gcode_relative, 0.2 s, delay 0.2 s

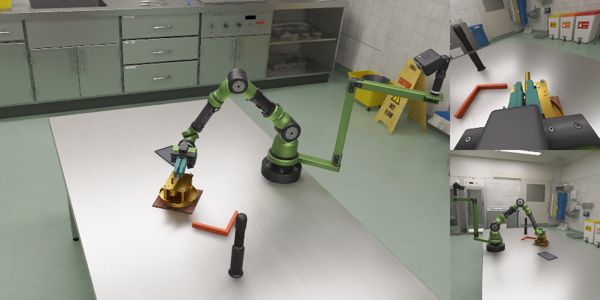R 370 -307 123, 95 22 -22, 22 -97 -1, 8. Camera 1715 333 1079, -82 -28 -50, -36 93 7

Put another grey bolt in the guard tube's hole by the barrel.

G91 G1 X0.8 Y1.8 Z0.0 A0.0 B0.0 C0.0 S6.1
